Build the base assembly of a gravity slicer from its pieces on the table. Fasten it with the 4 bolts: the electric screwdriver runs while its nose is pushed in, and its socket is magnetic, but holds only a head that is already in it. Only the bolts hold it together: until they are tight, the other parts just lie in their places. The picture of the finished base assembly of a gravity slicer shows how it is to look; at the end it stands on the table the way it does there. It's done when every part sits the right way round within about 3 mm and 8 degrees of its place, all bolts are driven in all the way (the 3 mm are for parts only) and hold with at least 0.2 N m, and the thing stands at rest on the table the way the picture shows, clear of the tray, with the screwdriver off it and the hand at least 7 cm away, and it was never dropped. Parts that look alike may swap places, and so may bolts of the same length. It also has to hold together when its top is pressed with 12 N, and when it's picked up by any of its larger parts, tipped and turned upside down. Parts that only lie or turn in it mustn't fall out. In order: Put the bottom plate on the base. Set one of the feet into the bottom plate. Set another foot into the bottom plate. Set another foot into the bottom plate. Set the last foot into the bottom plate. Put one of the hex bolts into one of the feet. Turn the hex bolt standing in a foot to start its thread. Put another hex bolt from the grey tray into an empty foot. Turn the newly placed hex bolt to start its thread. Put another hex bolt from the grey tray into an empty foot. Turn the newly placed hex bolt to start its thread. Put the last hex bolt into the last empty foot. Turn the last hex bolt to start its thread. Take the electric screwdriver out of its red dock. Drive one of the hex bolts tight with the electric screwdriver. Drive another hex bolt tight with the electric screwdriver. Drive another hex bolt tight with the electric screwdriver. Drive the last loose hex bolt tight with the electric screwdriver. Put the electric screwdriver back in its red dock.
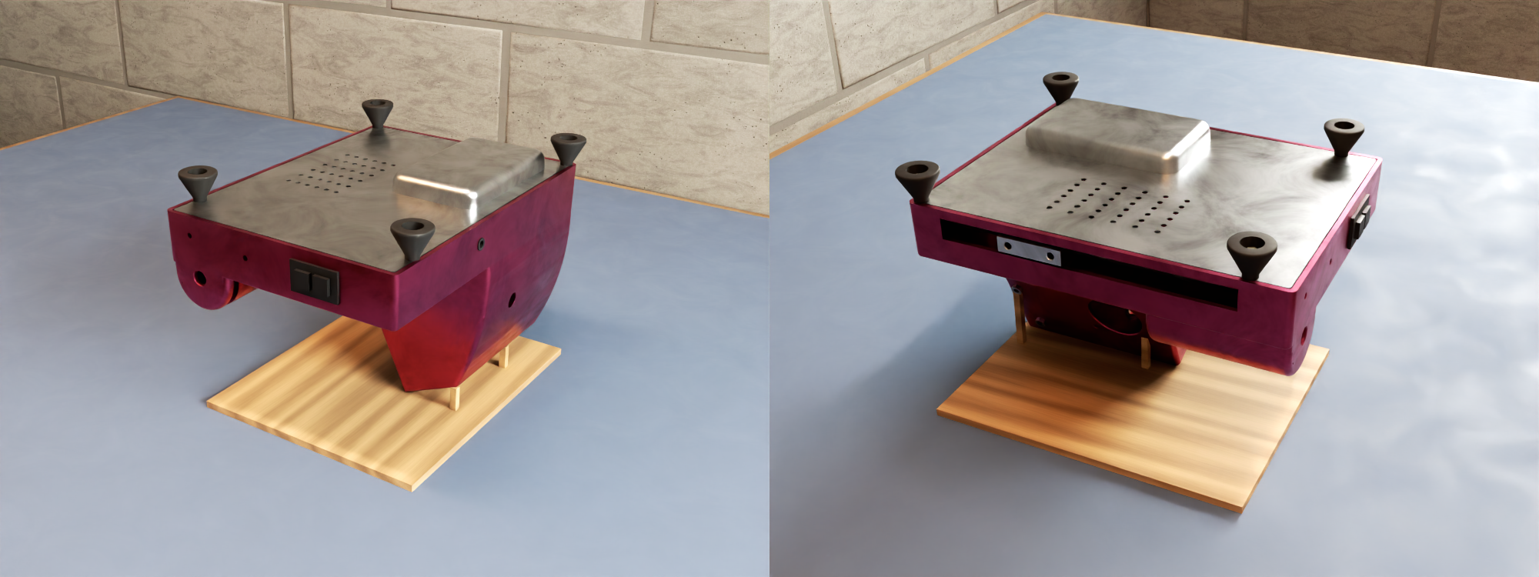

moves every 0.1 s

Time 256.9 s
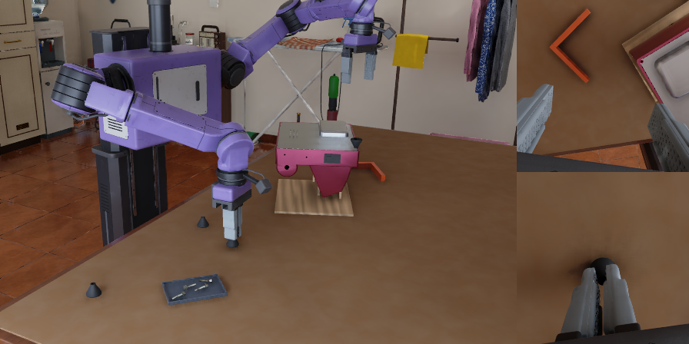C520 R490644545500600500456500410009e410559541 L575575663497600499426497433094e530534734

R504471505504502497500 L486503482494483510500
R509463512509505495500 L482504476493477513500
R515458521516509491500 L478505471492474516500e502499492
R521456528522513489500 L477506468492472518460
R525454532525514487500 L476506467492471520460
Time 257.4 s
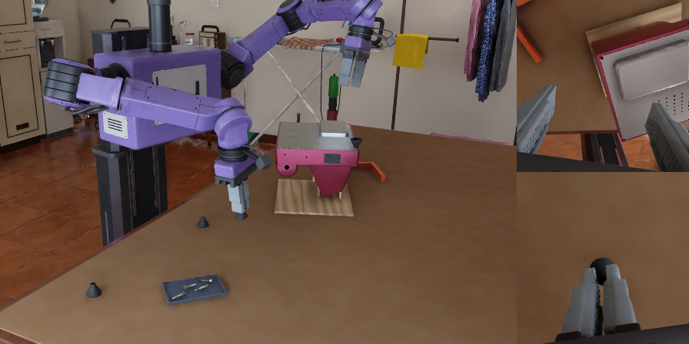C520 R495628552512598518447521418009e406556541 L567578653480597485455477413073e531533731

R526452534527515487500 L477505466494471522461
R526450535529515487500 L476504466495471523500
R526450535530514488500 L476504466497472524500
R526449534531514489500 L476503466497472525500
R527449534531513490500 L477503467499474526500
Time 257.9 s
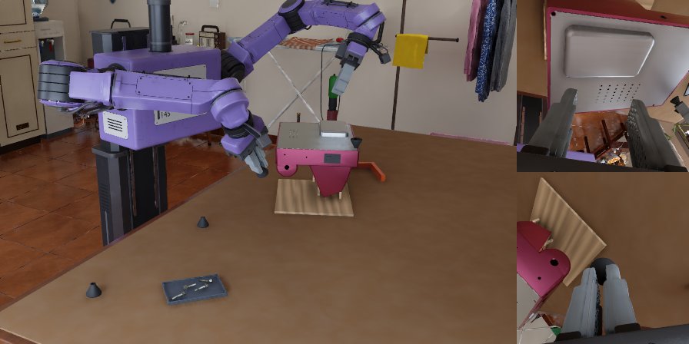C520 R506607567535580549440559446009e403557540 L557580639459585467503466406050e532532727

R526448533532512491500e500511498 L477503467500475527500
R526448533532511492500 L478503467501476528500
R526447532533510492500 L478503467502476529500
R525448531532509493500 L478503467503478529500
R523452529531507494500 L477502468504479530500
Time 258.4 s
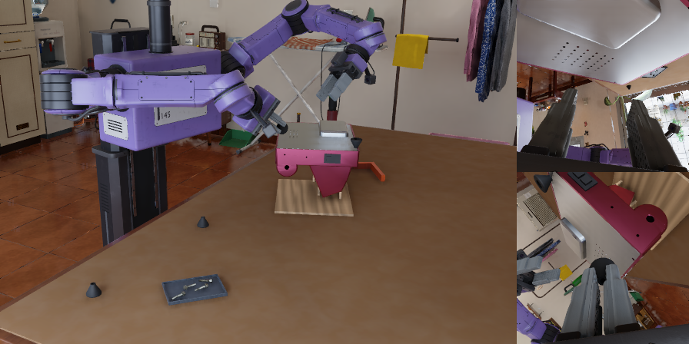C520 R517585580551547572443581488009e404561540 L547581625442566453546479414050e535534723

R519459525527505495500 L477502468505481531500
R515468519521504496500 L477502468506482532500
R510478513515503497500 L478503468507484533500
L478502469507485533500
L478502469507487533500
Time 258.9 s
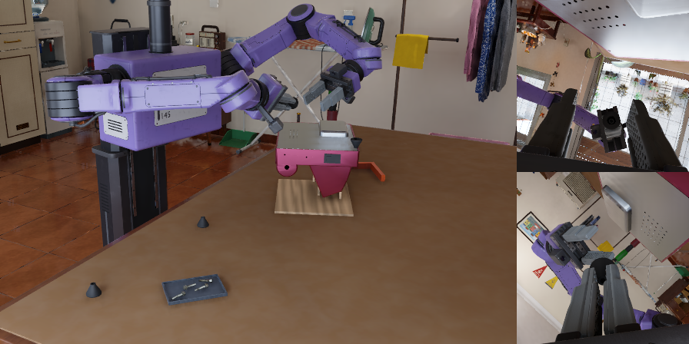C520 R522574587556526579447584511009e406564539 L537582612430542442568515428050e538537716

L479502469508488534500
L479500468508491531500
L478498468506493525500
L478495469504496517500
L480494473
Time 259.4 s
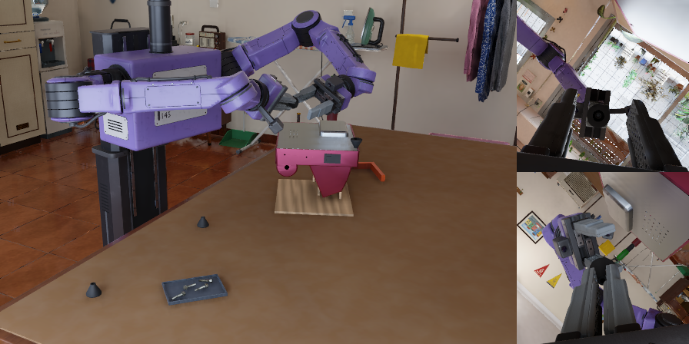C520 R522574587556525579447584511009e406564539 L528581599425521437564546438050e542542708

L486494480
L492496489
hold
hold
hold
hold
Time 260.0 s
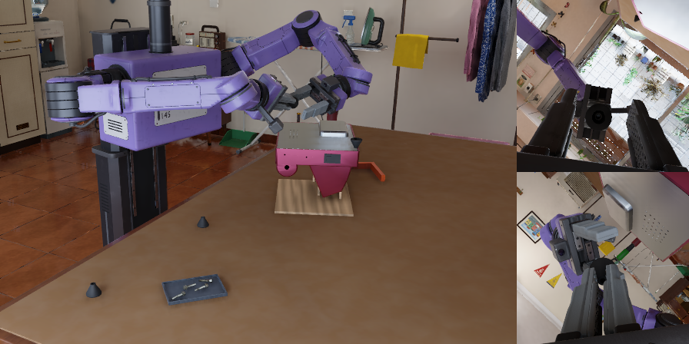C520 R522574587556525579447584511009e406564539 L525580595425520437563547439050e542542705

hold
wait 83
L498499498500500500494
L496497494
L493496491
L493496489
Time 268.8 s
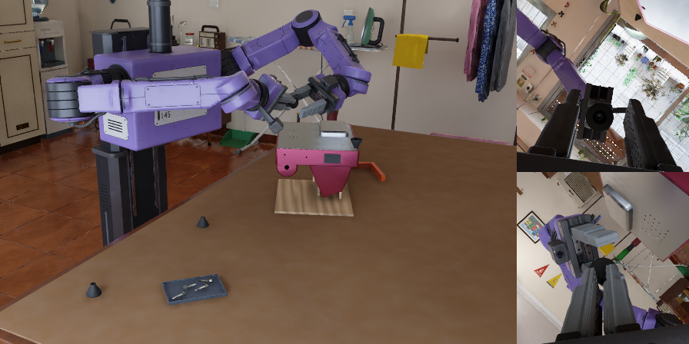C520 R522574587556525579447584511009e406564539 L524579593425519437563547439044e542541704

L493497490
L494497491
L495498494
hold
hold
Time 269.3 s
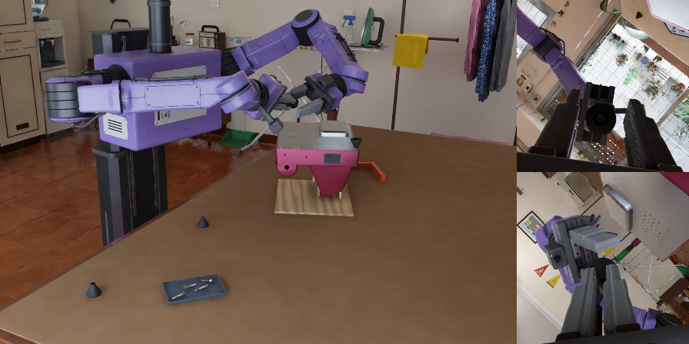C520 R522574587556525579447584511009e406564539 L522578590425520437563547439044e541541701

hold
L500499500500500500480
hold
hold
L500500500
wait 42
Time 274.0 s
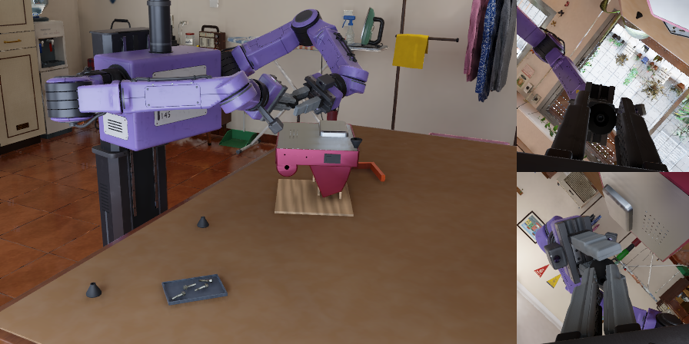C520 R522574587556525579447584511009e406564539 L522578590425519437563547439028e541541701

R500499500500500500514
hold
hold
R500500500
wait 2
R499500499
R496498495
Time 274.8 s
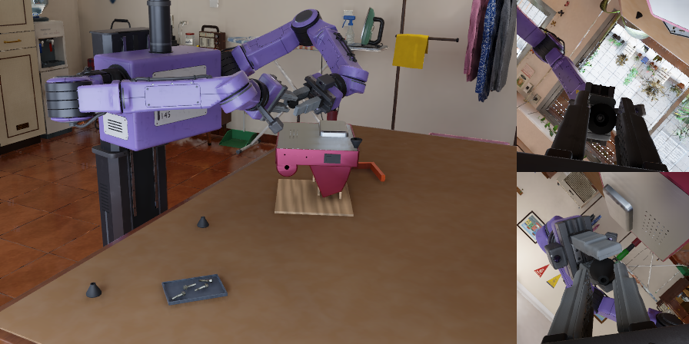C520 R522574587556525579447584511023e406564539 L522578590425519437563547439028e541541701

R491496488 L501500501
R485496481499500500500 L504502507501500499500
R480499477496499501500 L509504514504501498500
R475511481489498502500 L515506523510503493500e493485507
R472524487482496503521 L520507529518504488500
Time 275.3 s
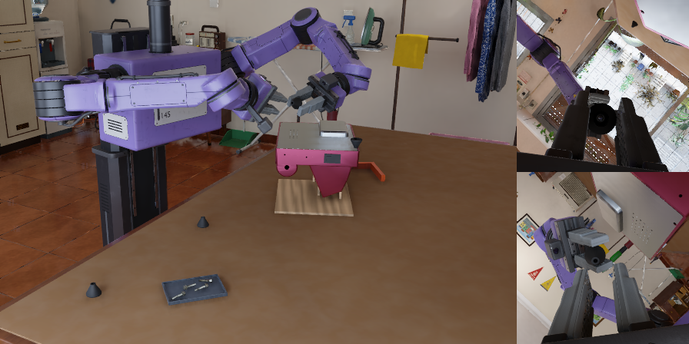C520 R515575579555531577446584505023e401563539 L525580595425526440564548441028e541540703

R469538493474495505500 L524509534524506483500
R467546495470493506500e482493501 L526510538528506480500
R465549496468492507500 L528510540529507479500
R465550495468490507500 L529509541530506478500
R464550495468489508500 L530509542530506477500
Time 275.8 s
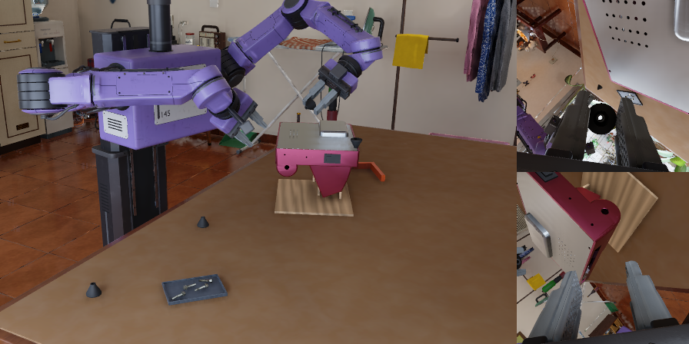C520 R501594577544565562441573465044e393560539 L537584611434566464574549454028e533528701

R463549494468488509500 L531508542530505476500
R463549494469487510500 L531507542529505476500
R463549494469486511500 L531507542529504475500
R463548494470486512500 L531506543528504475500
R463548494471485513500 L532505543528504474500
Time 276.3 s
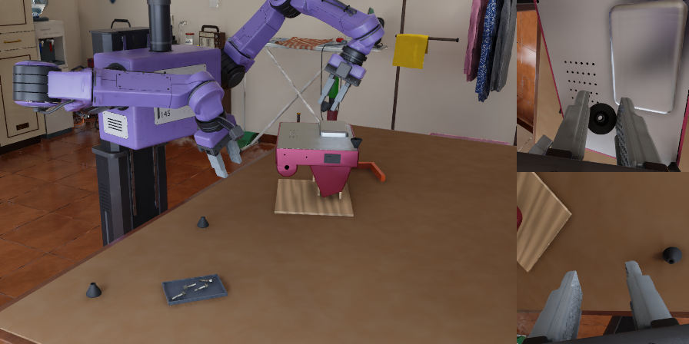C520 R485615575523592532443540428044e390557540 L550587629461592499587537467028e524519696

R463546493472485513500e509496501 L533504543527503474500
R464545494474485514500 L533503543527503473500
R469541495478487512500 L533505543526503473500
R476537496483490510500 L532508541525504473500
R486531498489494506500 L529513537522503475500
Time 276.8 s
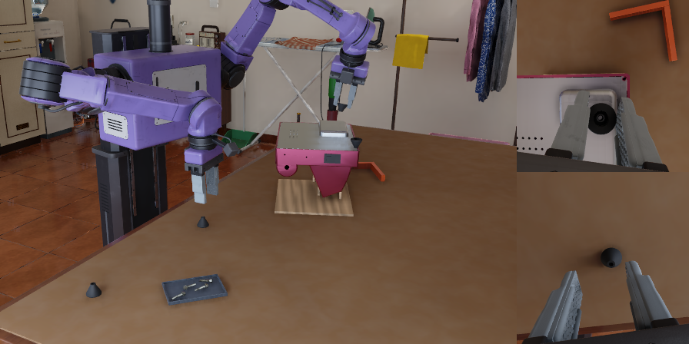C520 R472633572503600503455504411044e394556540 L563589646497594535595513473028e515514689

R493525499 L524517530518503479500
R498516500 L516520520512502486500
L508521510
L503516504
hold
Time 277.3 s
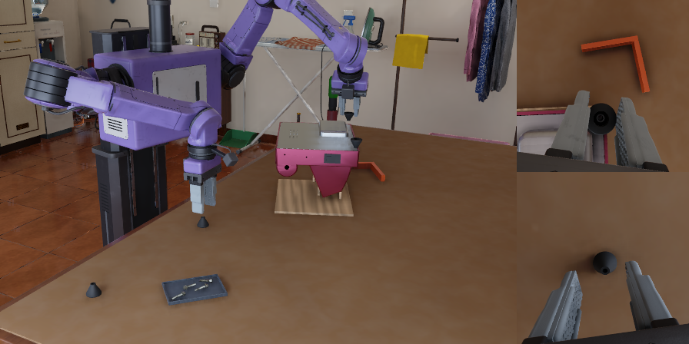C520 R471639572501600500456501410044e397557540 L569596653512587547596502472028e512514684

R500500500
hold
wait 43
L500502500
L500505500
L500507501
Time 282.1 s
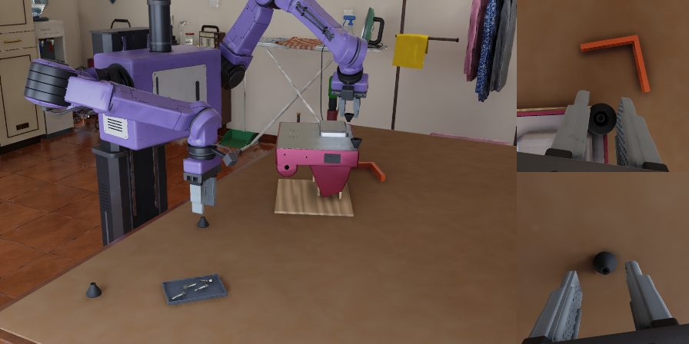C520 R471639572501600500456501410044e397557540 L569597653513587547596502472028e512514684

L500507501
L500506501
hold
L500502500500500500514
hold
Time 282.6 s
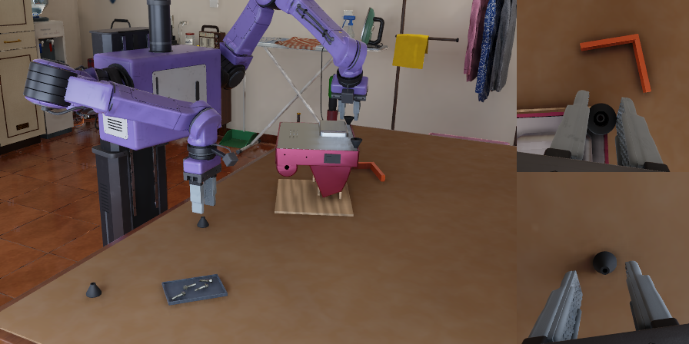C520 R471639572501600500456501410044e397557540 L569599653513587547596501472042e513514684

hold
hold
hold
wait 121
R500502500500500501482 L500498500
R499506500 L500494499
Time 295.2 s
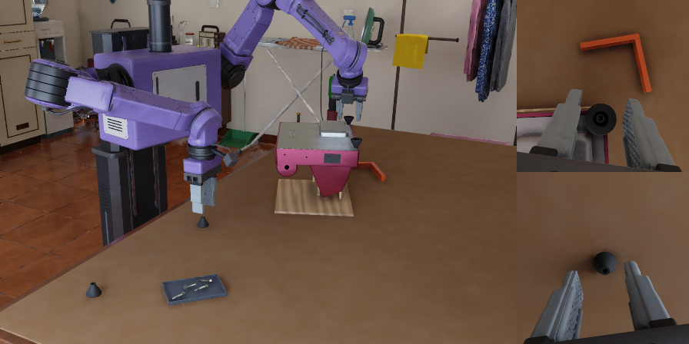C520 R471639572501600500456501410028e397557540 L569599653513587547596502472042e513514684

R498510500 L500488498
R497514500 L499483496
R497515500e500510498 L499480496
R498513500 L499481496
R499509500 L499486498
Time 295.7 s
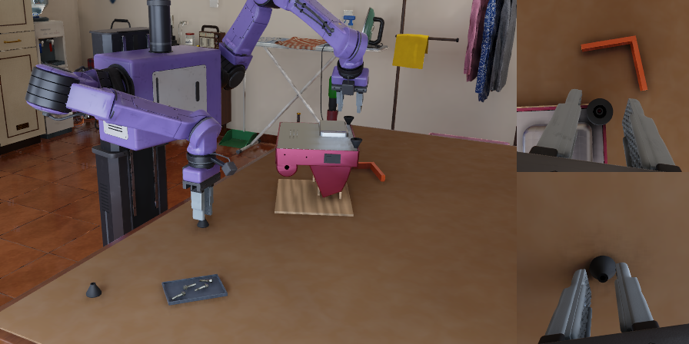C520 R470644572500600501456501410026e398559539 L568592651513587547596501471042e511513684

R500505500 L500492499
hold
hold
hold
R500500500500500500480
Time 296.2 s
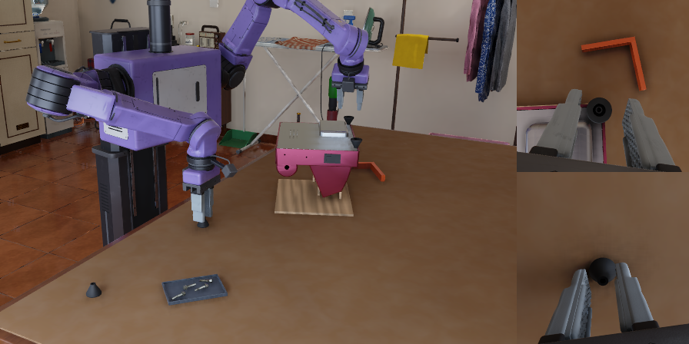C520 R470645572500600500456501410025e398560539 L569591651513587547596502472042e510513684

hold
hold
R500501500
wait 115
R500495500 L498500498499499502500
R500488500 L495500495497498505500
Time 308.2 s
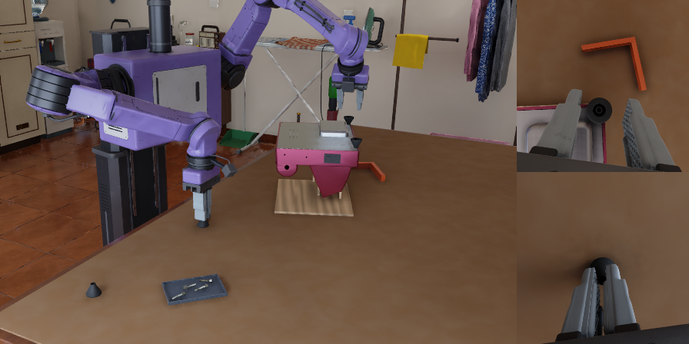C520 R470645572500600500456501410009e398560539 L568591651512587547596502472042e511513684

R503477501502502499500 L490500489494497511500
R508468503505505497500 L484499483491495517500
R517462506511511494500 L480499477488493523500
R525461508516517492500 L476498473485492526508
R532460510521521490500 L475498471483492528500
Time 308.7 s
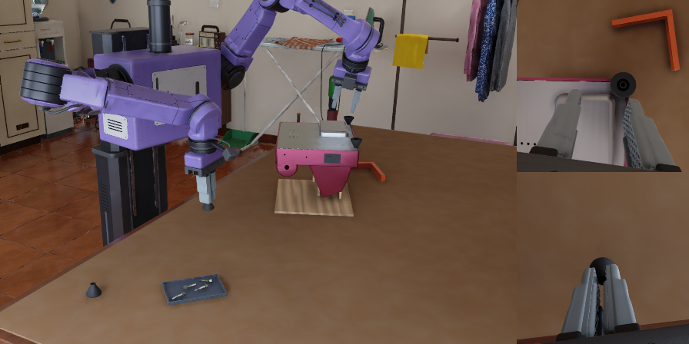C520 R474632574506599510447512416009e394556540 L562591644487593535595522477050e516517685

R536460511523522490500e493503500 L474497470483491529500
R537458512525523491500 L473496469482491530500
R537458512526522492500 L473495469482491530500
R537457511528522493500 L473494469481491529500
R536457511529521494500 L474494469481490529500
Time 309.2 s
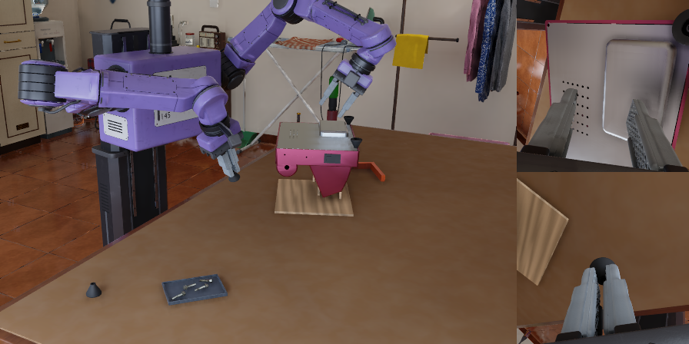C520 R490615578526589538428544447009e393557540 L551589631447584509582554479050e526524688

R536457511529520496500 L474493469481490529500
R536457511530519497500 L475492468481490528500
R536456510531518498500 L477491469481489528500
R536456509532517499500 L477491469480489528500
R535455509532515500500 L478490470480489528500
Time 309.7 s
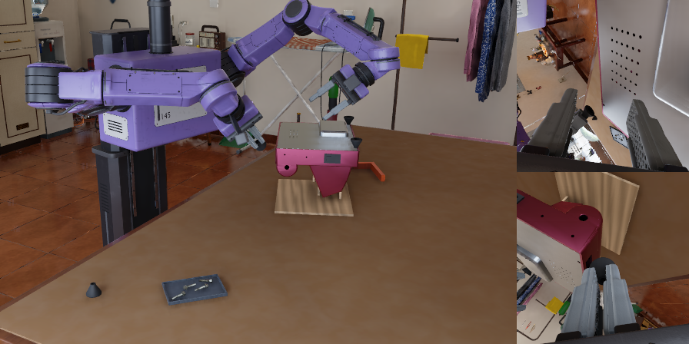C520 R505597583544565562421561492009e397558540 L540586618419555480559576471050e535533692

R535455509533513501500 L478489469480488527500
R534456508532512502500 L480489470480488527500
R531459507531510502500 L480489470480488526500
R526465505527508502500 L480490471483489523500
R520474504521506501500 L479489470487491517500e506511496
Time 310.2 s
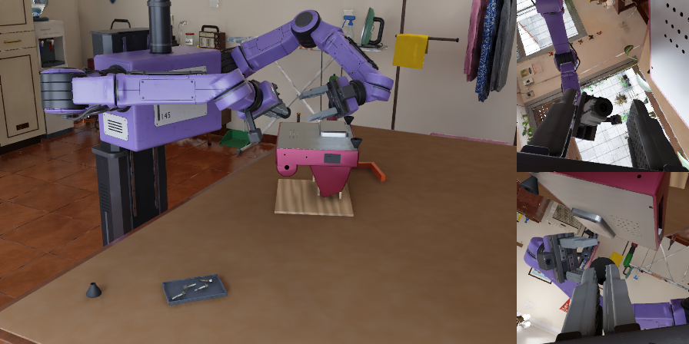C520 R518579586554535577421553531009e404561540 L531582606411513456534583456050e541542696

R513484503513503501500e509509499 L480490471492494511500
R506492501507502500500 L481491475
L487494482
hold
hold
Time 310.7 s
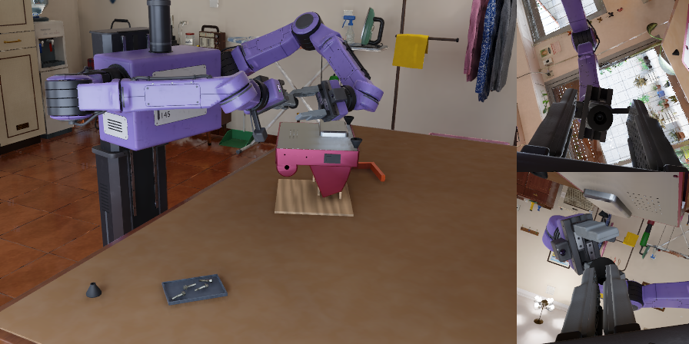C520 R522574586556525579422549540009e406563539 L524578596413502451528583452050e541542692

R500500501
hold
L499500500
hold
hold
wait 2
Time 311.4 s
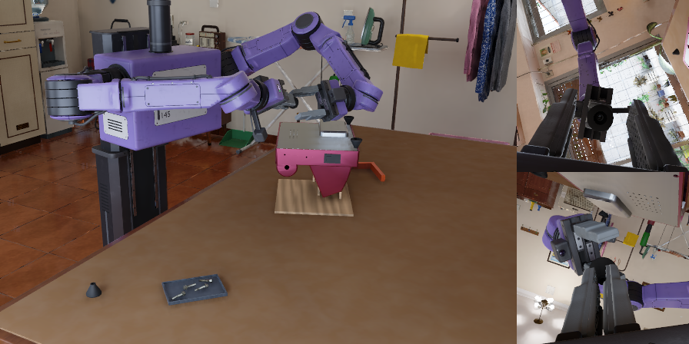C520 R522574587557525578422549540009e406563539 L524578596413502451528583452050e541542692

hold
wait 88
L499499498500500500494
L498498494
L496497490
L494497489
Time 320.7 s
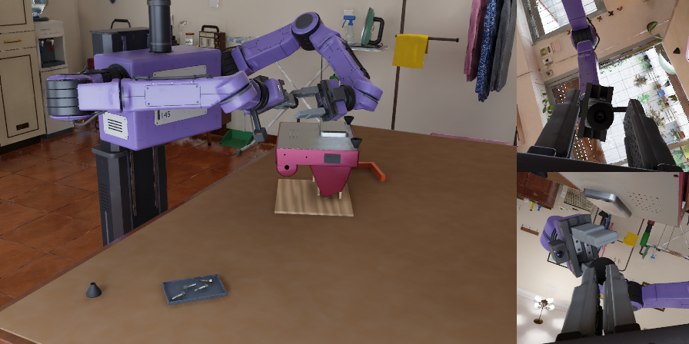C520 R522574587557525578422549540009e406563539 L524578594413502451529583452044e541542691

L493497489
L493497491
L495497493
L497498496
hold
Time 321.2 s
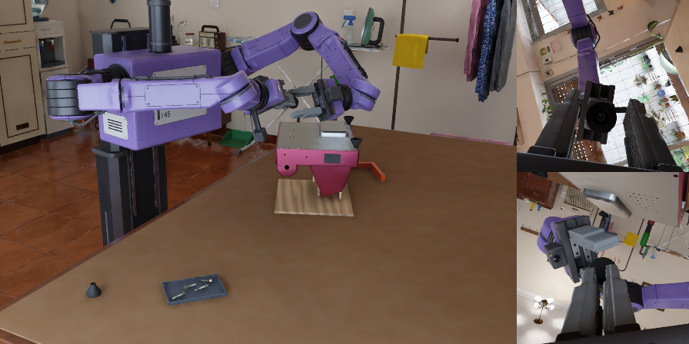C520 R522574587557525578422549540009e406563539 L521577591413502451528583452044e540542688

hold
L500500500500500500480
hold
hold
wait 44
R500500500500500500514
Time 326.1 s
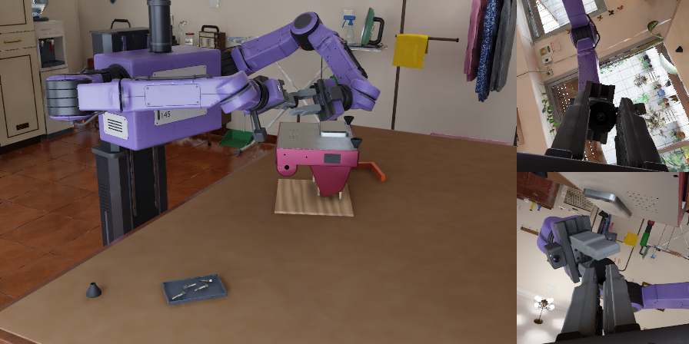C520 R522574587557525578422549540009e406563539 L521577591413502451528583452028e540542688

hold
hold
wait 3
R498499498
R494497492
R488495484 L501501503500500499500
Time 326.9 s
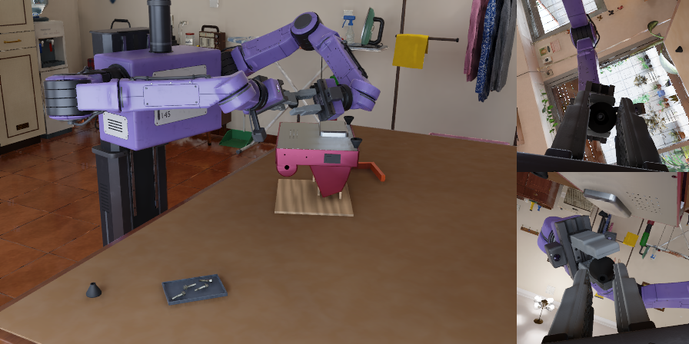C520 R521574585557525578422549540023e406563539 L521577591413502451528583452028e540542688

R483494477499500501500 L504503509501501498500
R477498471497499502500 L505505517503502493500
R472507468493499504500 L502508524506504486500
R466518465489499506500 L498509530509507478500
R459526461485499508500 L495511534511509472500
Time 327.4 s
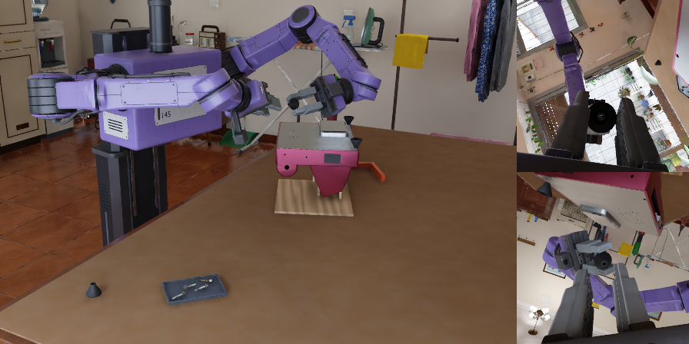C520 R510576573555534576420548536023e397562539 L522580599412520456540580456028e539537692

R455531458483499509500 L494512536513510468500e471458508
R453533456483499510500 L494512537513511467500
R453534455482498510521 L496512539514512467500
R454534454482498510500 L497511539514512468500
R454534454482498510500 L498511540515512468500
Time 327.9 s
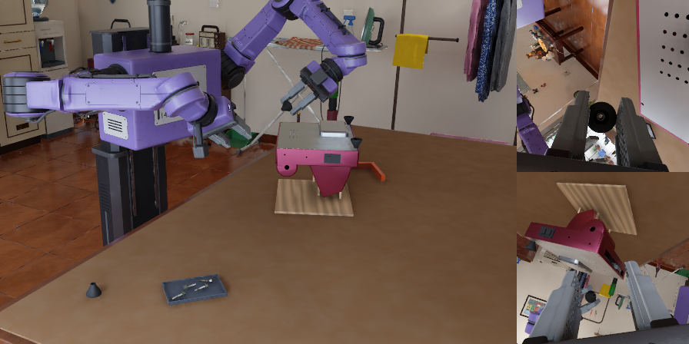C520 R491590554547559566413544523044e385562540 L521585615427564476567563461028e526521696

R453533455482498511500 L498510540515512468500e453466501
R453533455482498511500 L499509540515513468500
R453533454482498511500 L500508539515513468500
R453532453482498511500 L500508539516514469500
R453532453482498511500 L501508540517514469500e455481504
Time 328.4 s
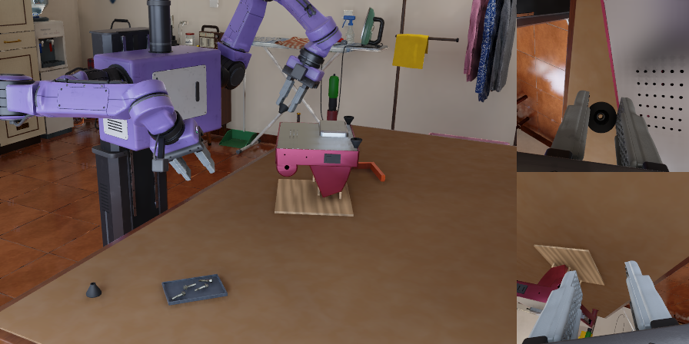C520 R471604535536579549407535511044e375564542 L521589631461592503583537458028e506508697

R453532453482498511500 L500507541517514470500e480491519
R453532454483498511500 L501505541517513470500e503500531
R453532454483497511500 L502504540517513470500e516505533
R453532454483497511500 L503503539517513470500e516506525
R452532453482497511500 L502503535516513472500e510504515
